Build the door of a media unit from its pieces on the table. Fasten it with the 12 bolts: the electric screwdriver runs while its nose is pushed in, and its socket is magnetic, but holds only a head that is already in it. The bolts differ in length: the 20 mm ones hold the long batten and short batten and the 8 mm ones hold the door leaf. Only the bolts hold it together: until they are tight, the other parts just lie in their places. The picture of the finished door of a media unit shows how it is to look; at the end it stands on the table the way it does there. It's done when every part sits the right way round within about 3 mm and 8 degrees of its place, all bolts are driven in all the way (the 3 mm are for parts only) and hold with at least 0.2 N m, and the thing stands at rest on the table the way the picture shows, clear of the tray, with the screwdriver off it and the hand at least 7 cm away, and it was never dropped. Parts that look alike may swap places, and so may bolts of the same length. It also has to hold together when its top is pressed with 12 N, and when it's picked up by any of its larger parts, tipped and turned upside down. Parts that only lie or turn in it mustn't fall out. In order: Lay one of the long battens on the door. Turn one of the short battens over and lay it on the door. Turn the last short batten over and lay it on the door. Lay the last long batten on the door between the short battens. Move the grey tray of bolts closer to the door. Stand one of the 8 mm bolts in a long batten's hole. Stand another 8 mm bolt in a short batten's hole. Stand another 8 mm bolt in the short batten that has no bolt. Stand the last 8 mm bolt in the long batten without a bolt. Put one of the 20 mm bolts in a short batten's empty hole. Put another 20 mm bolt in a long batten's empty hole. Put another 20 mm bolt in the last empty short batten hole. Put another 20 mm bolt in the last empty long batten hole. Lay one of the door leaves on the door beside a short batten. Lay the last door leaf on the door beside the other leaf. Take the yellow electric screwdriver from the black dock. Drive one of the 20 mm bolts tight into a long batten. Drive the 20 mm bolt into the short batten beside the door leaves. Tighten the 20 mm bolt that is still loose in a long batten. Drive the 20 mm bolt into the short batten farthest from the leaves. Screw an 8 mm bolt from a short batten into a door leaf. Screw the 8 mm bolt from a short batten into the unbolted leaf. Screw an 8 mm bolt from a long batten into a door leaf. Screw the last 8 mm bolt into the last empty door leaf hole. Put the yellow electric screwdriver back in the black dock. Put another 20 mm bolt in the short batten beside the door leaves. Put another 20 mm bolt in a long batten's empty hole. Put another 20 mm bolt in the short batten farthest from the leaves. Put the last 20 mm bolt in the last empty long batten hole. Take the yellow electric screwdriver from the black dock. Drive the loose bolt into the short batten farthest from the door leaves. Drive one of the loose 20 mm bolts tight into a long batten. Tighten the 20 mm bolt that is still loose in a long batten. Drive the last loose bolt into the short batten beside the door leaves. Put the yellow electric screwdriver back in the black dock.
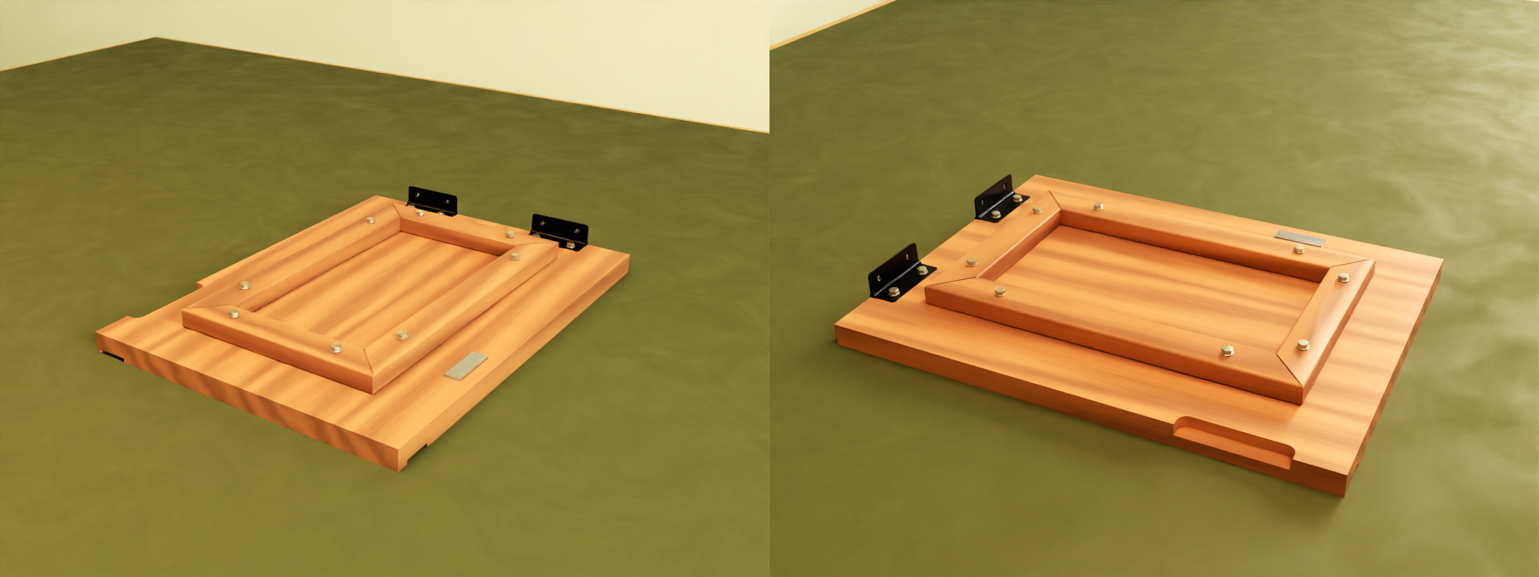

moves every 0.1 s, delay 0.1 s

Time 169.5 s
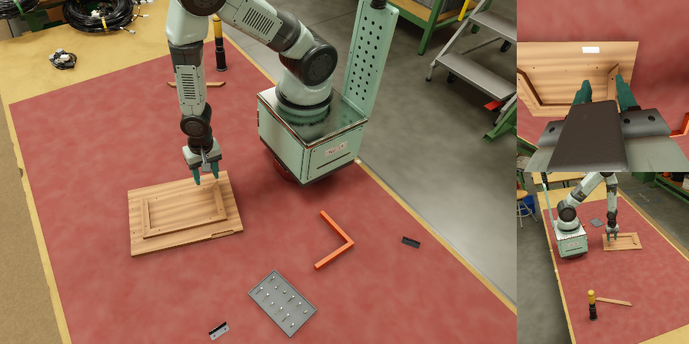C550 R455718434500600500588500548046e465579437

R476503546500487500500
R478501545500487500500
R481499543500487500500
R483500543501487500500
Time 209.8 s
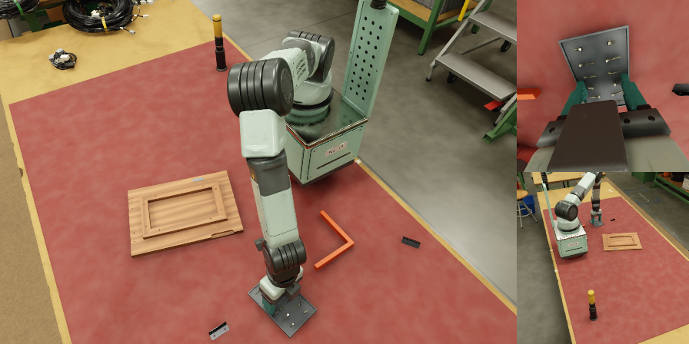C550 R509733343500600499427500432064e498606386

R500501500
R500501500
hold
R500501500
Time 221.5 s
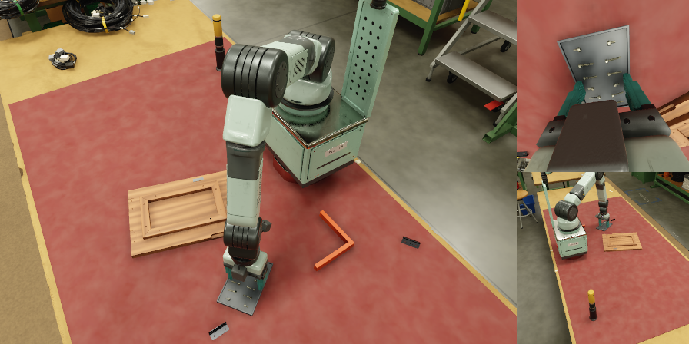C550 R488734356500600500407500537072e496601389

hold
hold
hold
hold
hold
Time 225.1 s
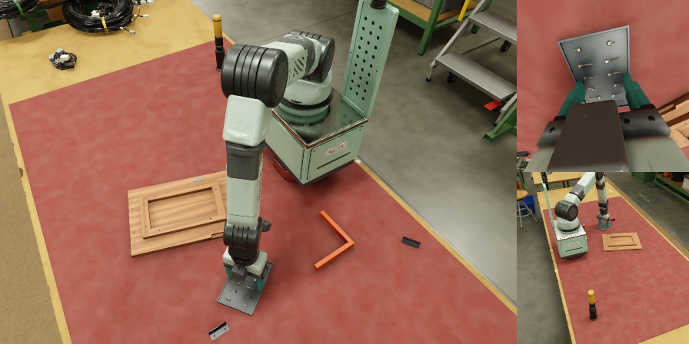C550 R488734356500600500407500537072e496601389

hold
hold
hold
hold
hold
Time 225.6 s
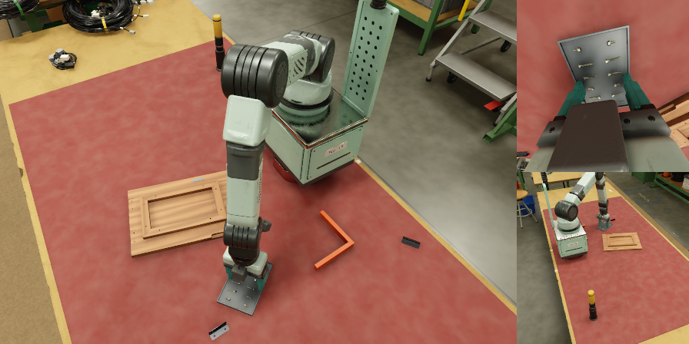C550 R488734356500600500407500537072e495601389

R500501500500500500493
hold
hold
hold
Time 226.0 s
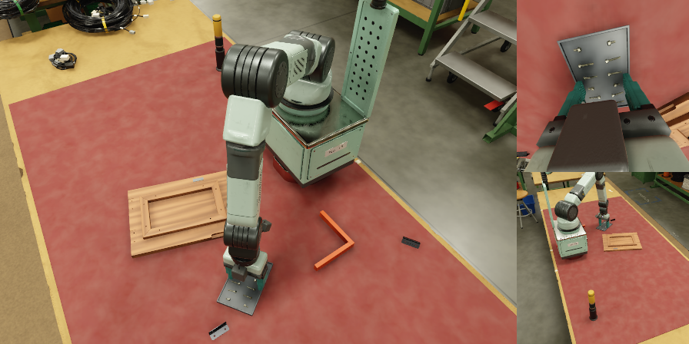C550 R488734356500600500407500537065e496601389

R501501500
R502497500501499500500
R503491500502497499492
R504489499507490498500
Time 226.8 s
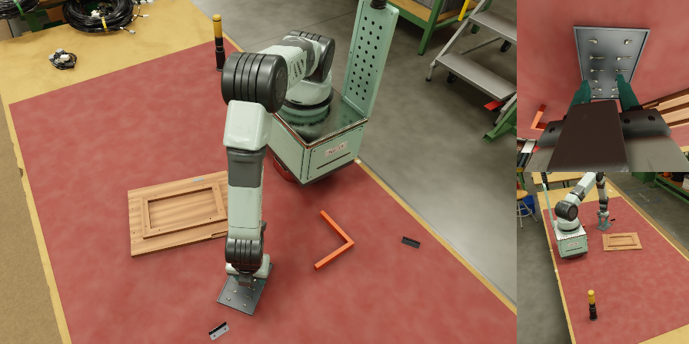C550 R492730356501597526400500505043e497606386

R505498502521473501493
R505497500522473504500
R504497499521473506493
R504497498520473508500
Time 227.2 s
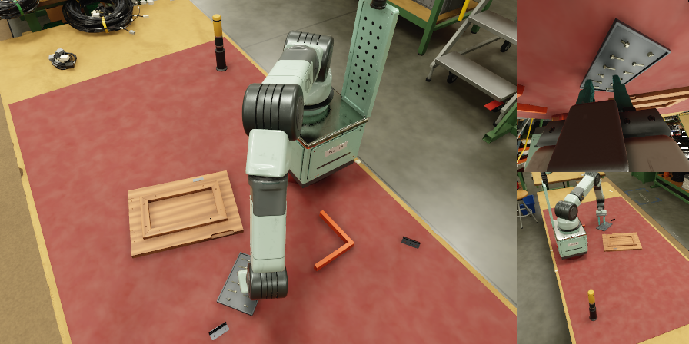C550 R494729357481584551406500466029e507617379

R503497497520473510493
R503496496519473512500
R503496496518473513494
R503496494516473515500
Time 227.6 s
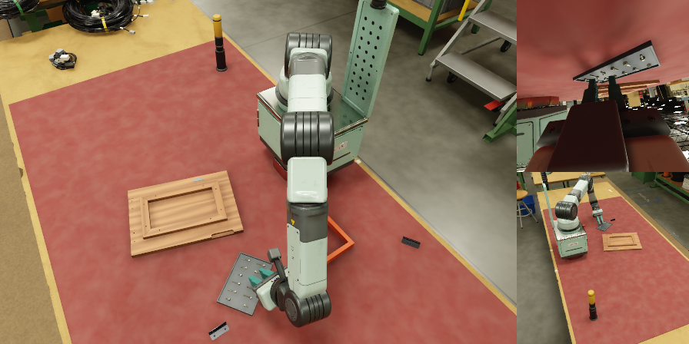C550 R495728355452566558423500436016e519626375

R502496493513474516497
R503497493510478514500
R502497494507484511500
R501498496504490507500
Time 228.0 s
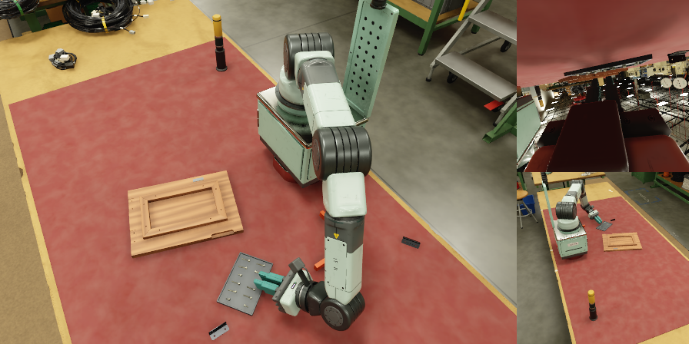C550 R496726352421542545450500413013e538636374

hold
hold
hold
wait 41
R497500502
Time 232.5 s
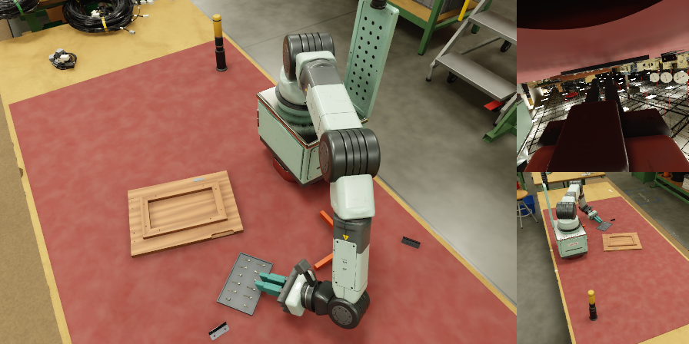C550 R496726352418539543454500411013e540637374

R489501507500499500500
R480502511500498500500
R474502514500498500500
R474501514500498500500
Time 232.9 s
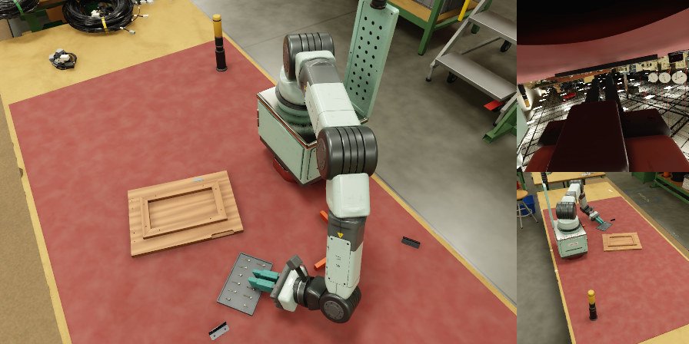C550 R491727355418539541455500411013e538635374

R479502513
R488505509
R493508505
R496509502
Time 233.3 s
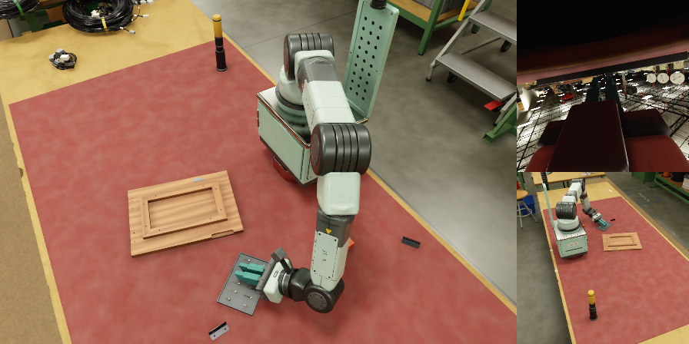C550 R483729360417539540456500410013e534633374

R498505501500499500500
hold
hold
hold
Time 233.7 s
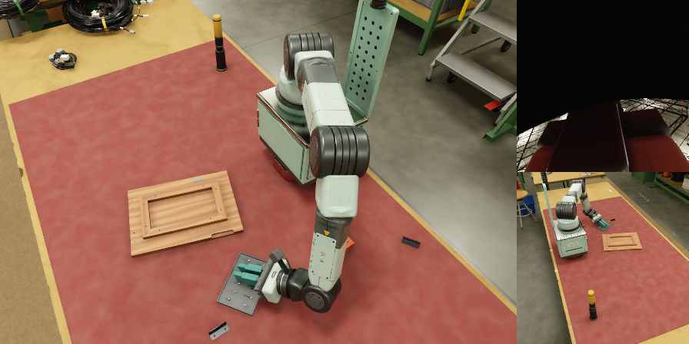C550 R482730360417539539457500410013e534634374

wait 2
R500501499
R501501499
R501501499
R501501499
R500502500
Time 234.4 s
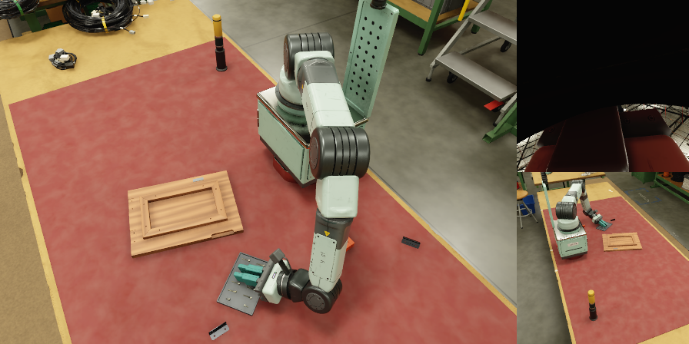C550 R483730359417539539457500410013e535635374

hold
R500501500
R500501500
hold
R500501500500500500487
hold
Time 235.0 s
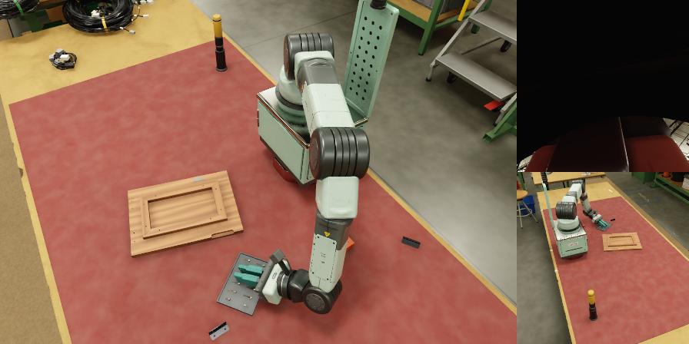C550 R483731360417539539457500410013e535635374

hold
hold
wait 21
R500498500
R499488500
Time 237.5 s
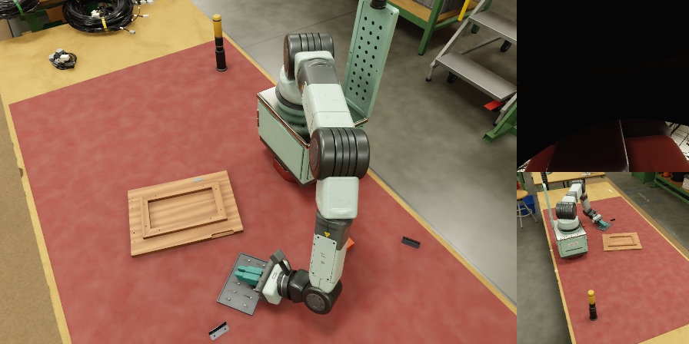C550 R483731360417539540457500410006e535635374

R498478502500501499500
R498473506499502497500
R496474513497503494500
R490482525495505490500e485455509
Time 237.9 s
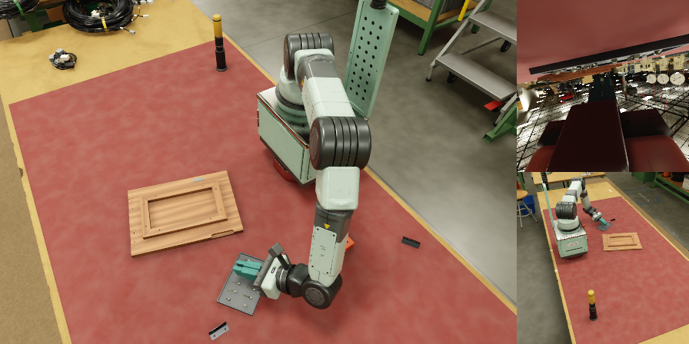C550 R482722361419542540456500410006e533622375

R485492536492508485500
R482499543489510482500
R483503544488510481500
R484504546487510480500
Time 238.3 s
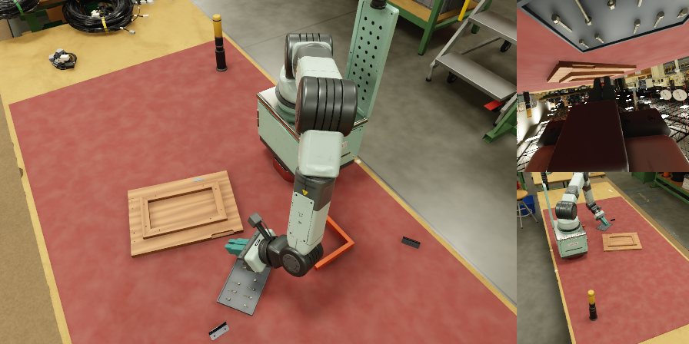C550 R476719374432560541448499415006e524607379

R485504548486510480500
R486503546485510481500
R485502547484511482500
R484501546483511482500
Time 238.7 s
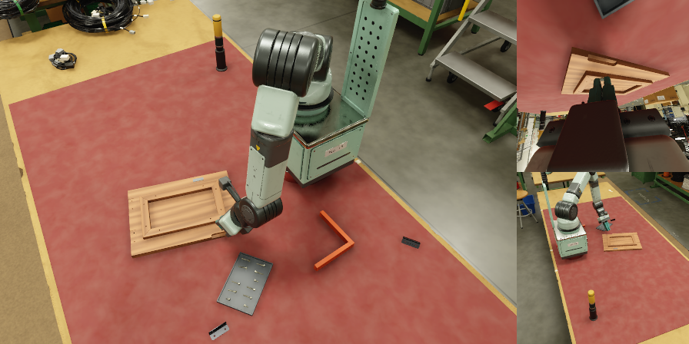C550 R469721396461586533435500424006e502589393

R483500544483510483500
R482500542483510484500
R483501541484509486500
R485500535486508488500
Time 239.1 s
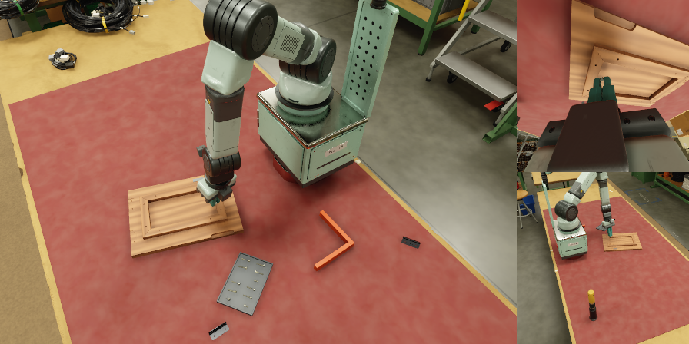C550 R463721412484597517425500434006e486583406

R488500529488507490500
R489500525489506492500
R492506517492504495500
R494510509495502497500
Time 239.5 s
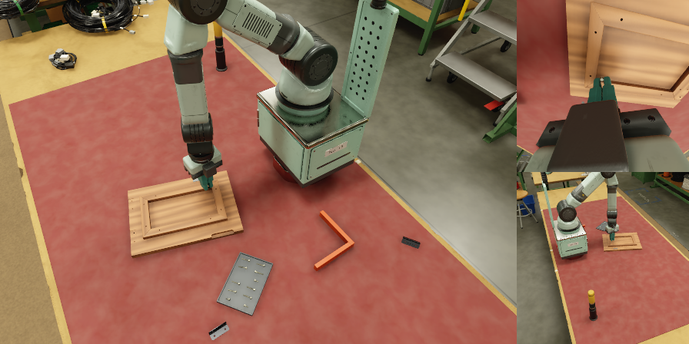C550 R457721426500600499418500442006e463582437

R497509503
hold
hold
hold
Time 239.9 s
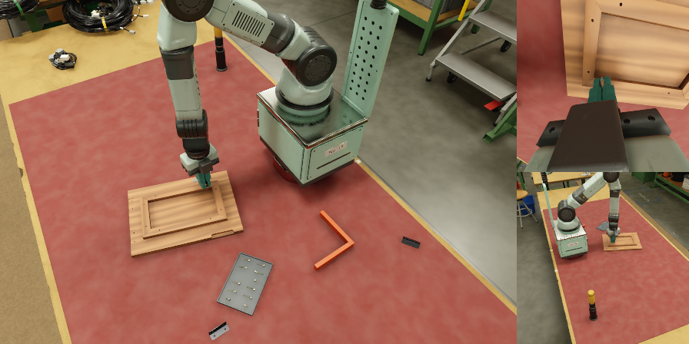C550 R456724427502600496418499443006e461584438

hold
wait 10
R498501503
R495504507
R492505509
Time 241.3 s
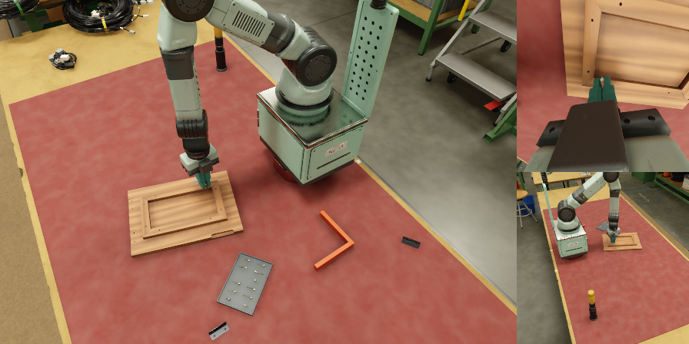C550 R455724428502600496418499443006e460585439

R491503509
R492501507500501500500
hold
hold
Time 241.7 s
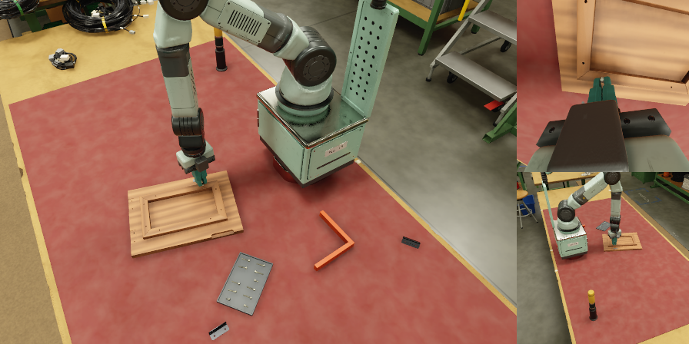C550 R452725431502600496418499443006e457586443

hold
hold
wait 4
R501501501
R502501502500500501500
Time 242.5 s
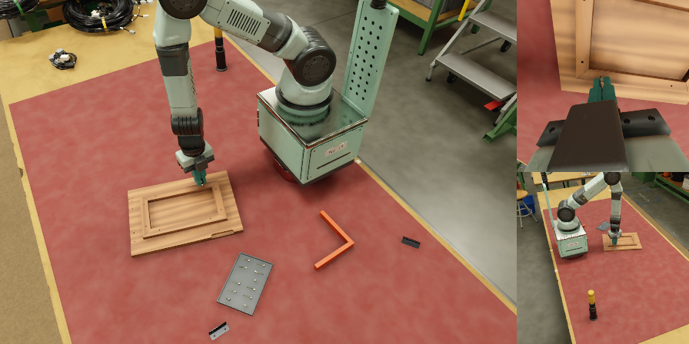C550 R452725432502600496417499444006e457586443

hold
R500501500
hold
R500502500
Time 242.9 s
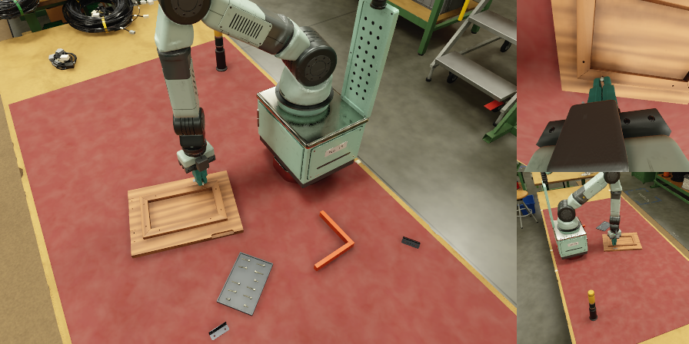C550 R452726432501600496417499444006e459586439

hold
R500501500
R500501500
R500502500
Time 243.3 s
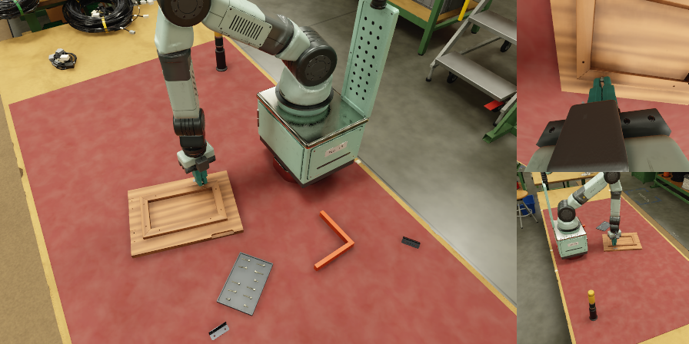C550 R452726432501600496417499444006e459586438

hold
R500502500
hold
hold
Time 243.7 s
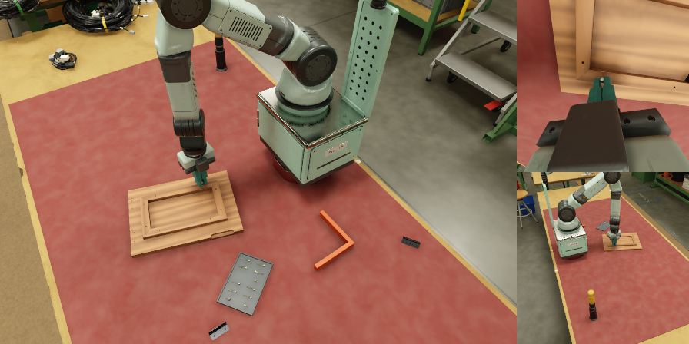C550 R452727432501600496417499444006e459587437

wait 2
R500501500
hold
R500502500
hold
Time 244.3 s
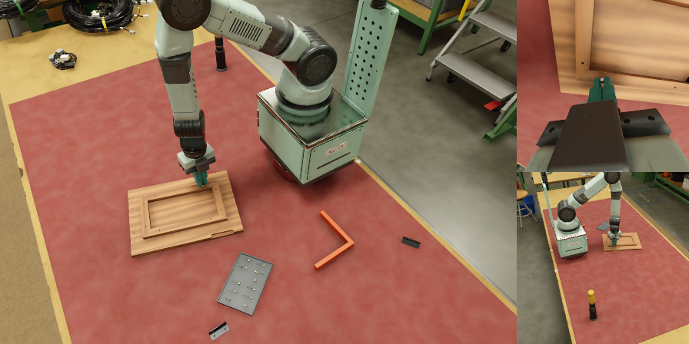C550 R452727432501600496417499444006e459587436

R500502500
hold
hold
hold
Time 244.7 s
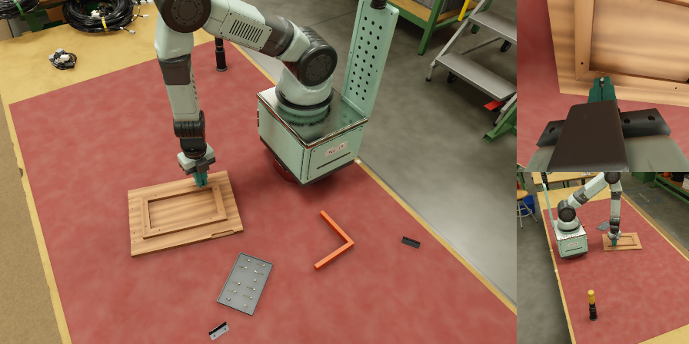C550 R452728432501600496417499444006e459588435

hold
hold
R500501500
hold
hold
hold
hold
R500502500
hold
R500501500
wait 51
R501500500
R501499499
hold
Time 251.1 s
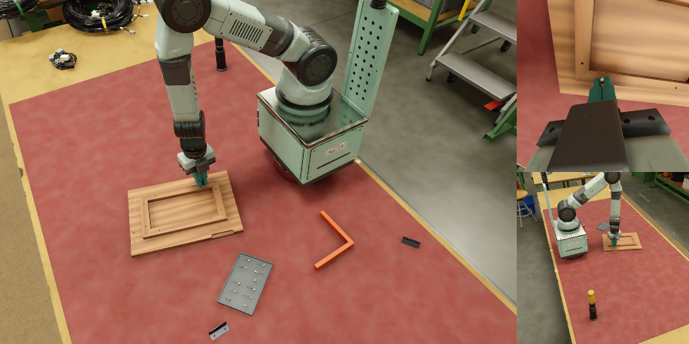C550 R452728432501600496417499444006e459588435

R501499500499500500514
R501500500499500500508
hold
hold
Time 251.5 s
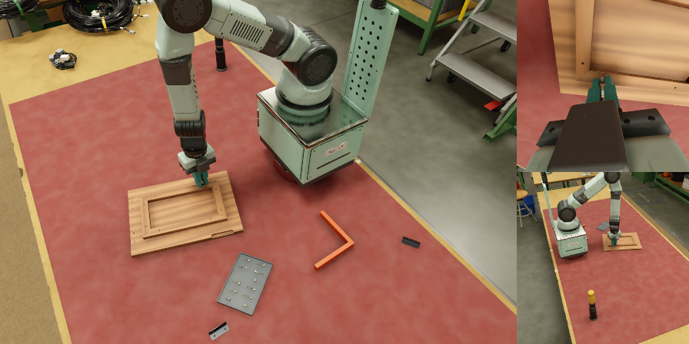C550 R453728432501600495417498444016e459588434

hold
R501496498501499500500
R502490494502498501500
R506488485505496503500
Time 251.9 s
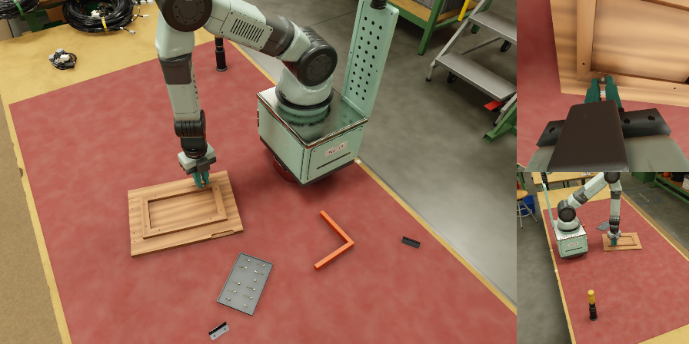C550 R453726431501600497418499443014e460586435

R511489474509494506500
R515490467511493508500
R517490462512491510500
R519490459513490511500
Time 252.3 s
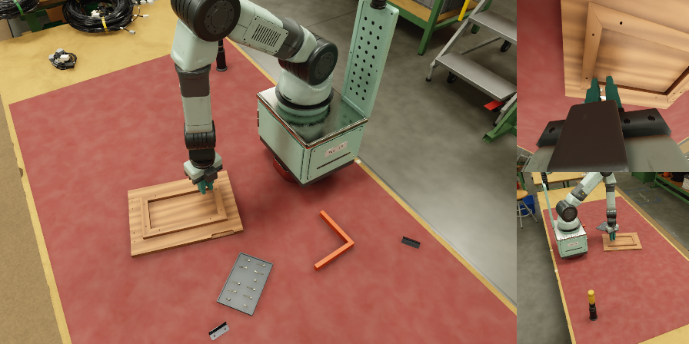C550 R459721418490599510425499434014e479583412

R518490457513490512500e560502456
R518490454513490512500
R518491455512490513500
R518492454511490513500
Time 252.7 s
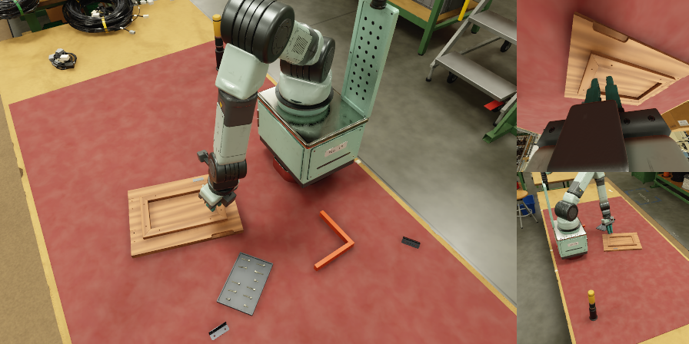C550 R466717400470592525435499424014e502584397

R518494454511491513500
R518496453511490514500
R518498453510490515500
R517500454509490514500
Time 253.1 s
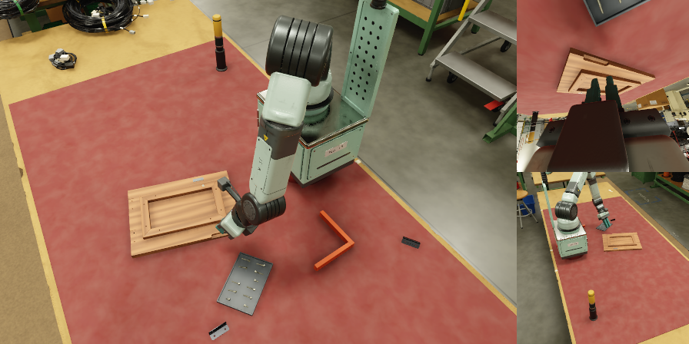C550 R474715380449580532446500416014e518592387

R516502455508490514500
R517504454508490515500
R518505454508490516500
R520505452507490516500
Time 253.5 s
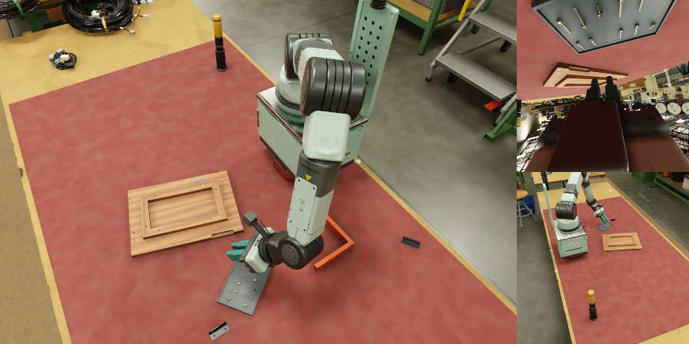C550 R481716364432565533457500410014e528603381

R519503452506490516500
R516505456506491515503
R514510464505492513500
R510516475503494510500
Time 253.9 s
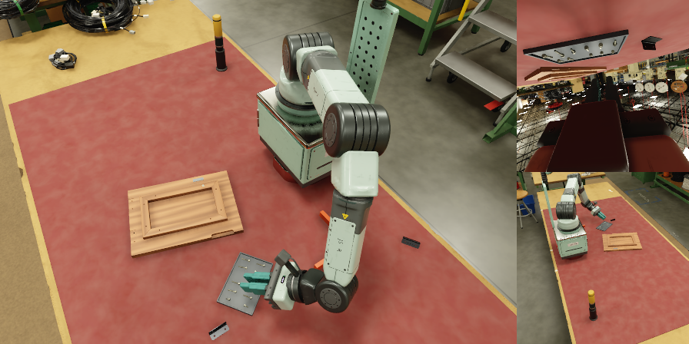C550 R489719343414544527470501405014e543627375

R505519486501496505500
R501517494500498502496
hold
R500503500
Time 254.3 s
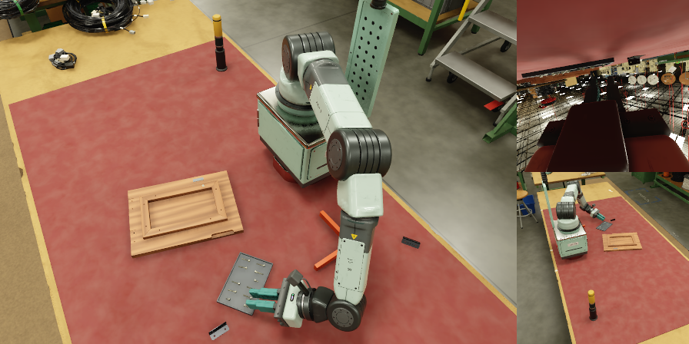C550 R491725340411539525473500404013e545637375

hold
hold
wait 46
R499500500
R492501502498500501500
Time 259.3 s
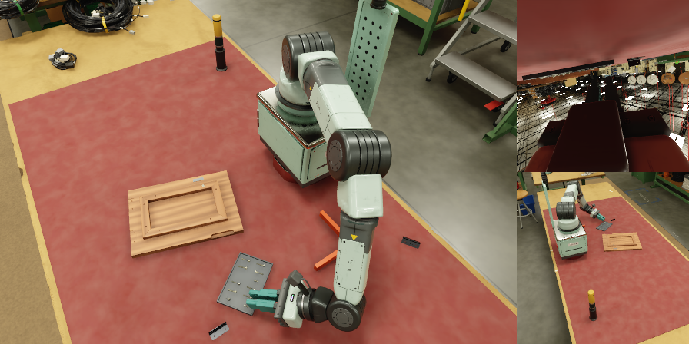C550 R491725340411539525473500404013e545637375

R483502505495500501500
R475502507493500502500
R471502508492500502500
R474503507494500502500
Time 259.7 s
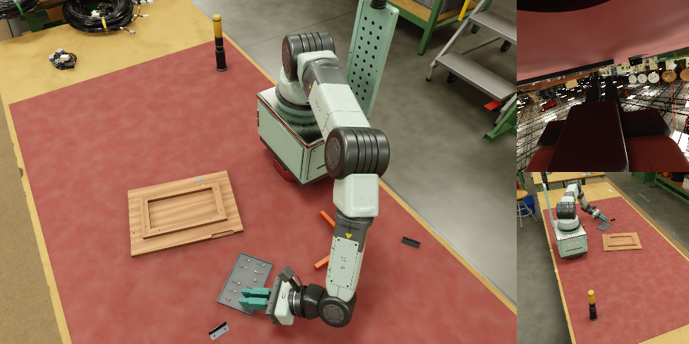C550 R483726342410539522473493404013e542635375

R481505506496500502500
R489507504497499501500
R495509502
R498507501
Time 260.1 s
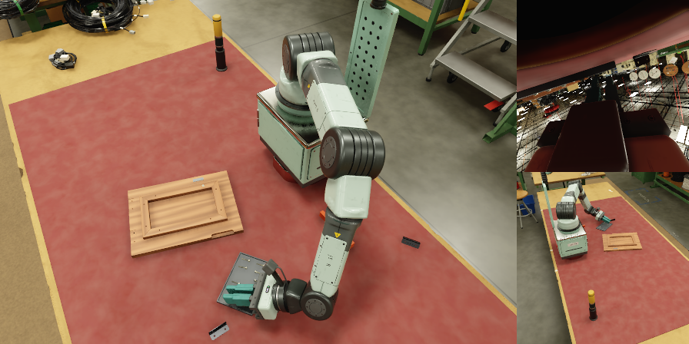C550 R476728344410538519474486404013e541637374

hold
hold
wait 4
R501500499
R502501499
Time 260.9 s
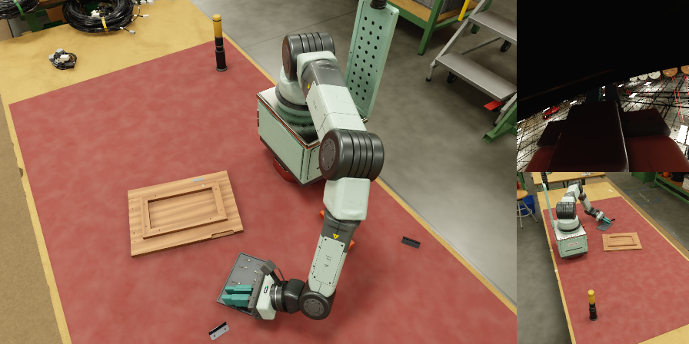C550 R475729344410539519474486404013e541637374

R503501499
R502501500
R500501500
R499502500
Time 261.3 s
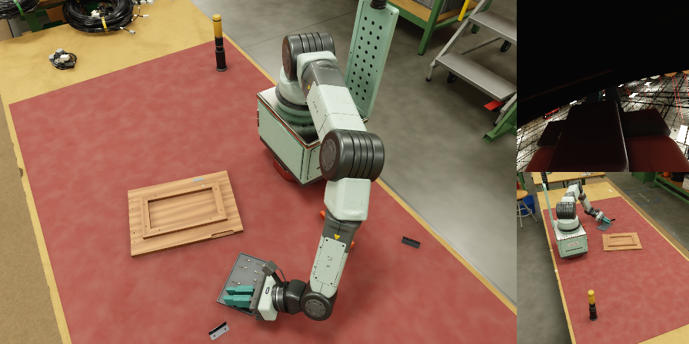C550 R476730344410539519474486404013e541638374

hold
R500502500
hold
hold
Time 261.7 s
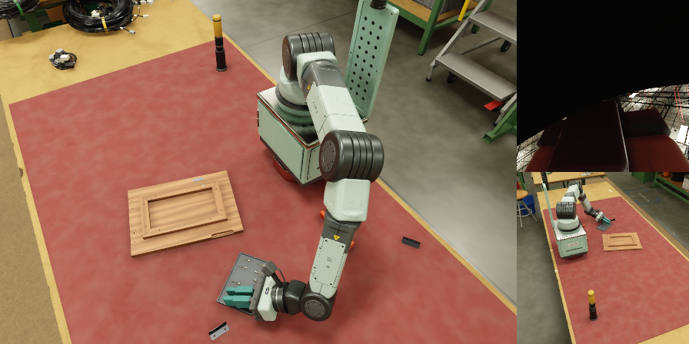C550 R476730343410539519474486404013e541638374

R500502501
R500502501500500500496
hold
R500501502
R500501501
hold
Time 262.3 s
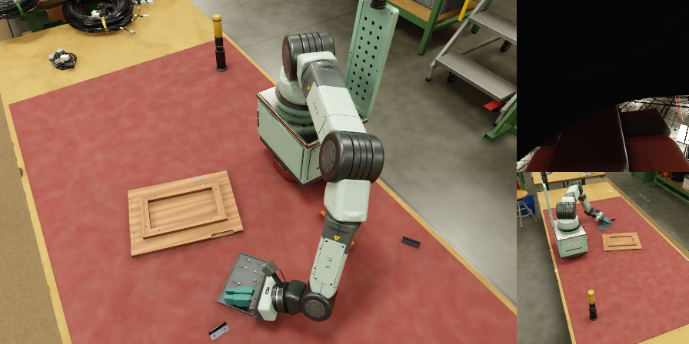C550 R476730344409538519474486404008e541638374

R500501501503500499500
R500501501506500498500
R500501500508501497500
R500501499509500497500
